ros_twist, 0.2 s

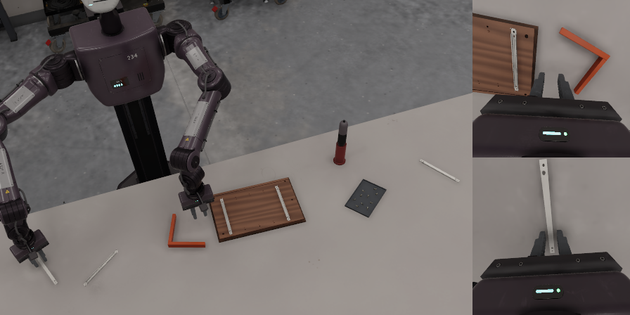R 503 -497 775, 1 0 -100, 34 -94 0, 22. L 591 78 838, 0 0 -100, -6 -100 0, 26. Base. Camera 1666 -96 2324, -64 19 -75, 37 93 -7

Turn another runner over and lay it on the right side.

right_twist: {linear: {x: -0.001, y: 0.003, z: -0.008}, angular: {x: 0.00, y: 0.00, z: 0.00}}
right_gripper: {position: 0.022}
left_twist: {linear: {x: 0.000, y: 0.000, z: 0.000}, angular: {x: 0.00, y: 0.00, z: 0.00}}
left_gripper: {position: 0.026}
cmd_vel: {linear: {x: 0.000, y: 0.000}, angular: {z: 0.00}}
